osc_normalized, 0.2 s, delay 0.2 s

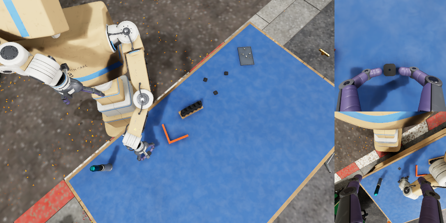R 280 54 468, 0 0 -100, 0 100 0, 126, tips 0 -74 146, 0 74 147. L 522 213 8, 28 20 -94, 57 -82 0, 33, tips 0 25 130, 0 -25 131. Base. Camera 606 371 1136, -28 1 -96, 20 98 -5

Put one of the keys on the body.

[0.000, 0.000, 0.000, 0.000, 0.000, 0.000, -1.00, 0.000, 0.000, 0.000, 0.000, 0.000, 0.000, 0.001, 0.002, -0.006, 0.000, 0.000, 0.000, 0.47, 0.000, 0.000, 0.000, 0.000, 0.000, 0.000, 0.000, 0.000, 0.000]
